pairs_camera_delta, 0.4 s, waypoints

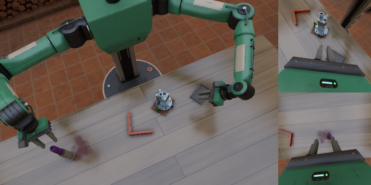R -380 210 824, 24 66 71, -87 47 -14, 44. L 307 17 980, -60 13 79, 35 -85 40, 15. Camera 1062, -9 -46 -88

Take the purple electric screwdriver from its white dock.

R: position x=-11 y=+37 z=+44 rotation rx=-2.0 ry=+1.0 rz=+0.5 | L: position x=+0 y=+0 z=+0
